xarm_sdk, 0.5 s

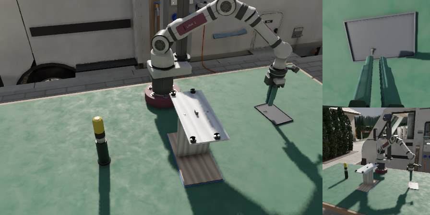R 247 415 65, -4 3 -100, 99 -11 -4, 11. Camera 1079 -308 745, -78 22 -58, 27 96 0
arm.set_servo_cartesian([246.5, 415.1, 64.6, -177.8, -1.5, 83.6])
arm.set_gripper_position(114)

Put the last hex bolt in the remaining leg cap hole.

arm.set_servo_cartesian([235.9, 428.4, 26.6, -179.8, -0.2, 84.9])
